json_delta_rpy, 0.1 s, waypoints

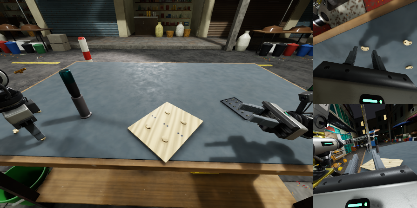R 394 -248 142, -2 97 26, 100 2 0, 41. L 376 436 34, 0 0 -100, 54 84 0, 42. Base. Camera 127 4 365, 79 4 -61, 5 -100 0

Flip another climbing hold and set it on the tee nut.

{"right": {"position": {"x": 0.4, "y": -0.3, "z": 0.0}, "rotation": {"roll": -0.3, "pitch": 0.5, "yaw": -0.1}}, "left": {"position": {"x": 0.1, "y": -1.9, "z": -10.2}, "rotation": {"roll": 0.0, "pitch": 0.0, "yaw": 2.3}}, "base": {"forward": -0.1, "left": 0.0, "turn_left": 0.0}}
